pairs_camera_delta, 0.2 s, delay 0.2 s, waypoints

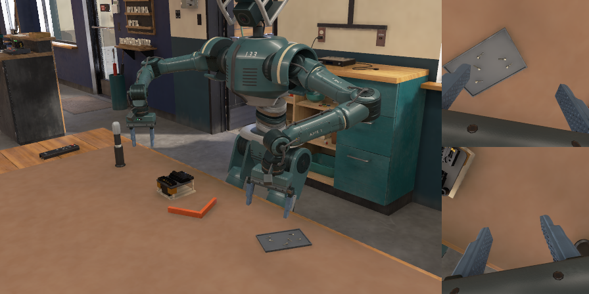R -313 -16 1755, 3 94 33, -100 2 3, 62. L 138 177 1288, -8 91 41, -87 -26 42, 110. Base. Camera 722, -3 -94 -33

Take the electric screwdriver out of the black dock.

R: position x=-85 y=-72 z=+82 rotation rx=+0.8 ry=+24.6 rz=+8.8 | L: position x=+23 y=+24 z=-19 rotation rx=-4.6 ry=+2.4 rz=-5.2 | base forward=-1 left=+0 turn_left=+0.0
